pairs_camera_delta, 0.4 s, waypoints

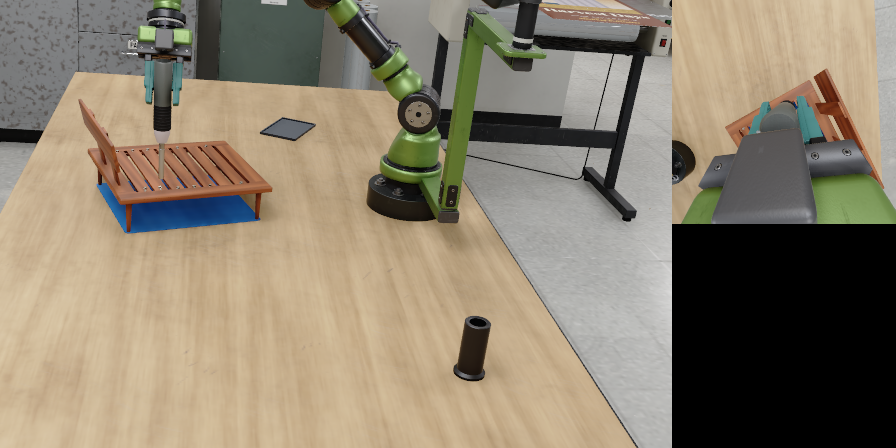R -311 -227 1667, -4 100 -4, -99 -5 -14, 36. Camera 748, 10 -91 -40

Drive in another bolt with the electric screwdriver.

position x=-1 y=+3 z=+3 rotation rx=-0.3 ry=-0.1 rz=+0.1 grip=-10
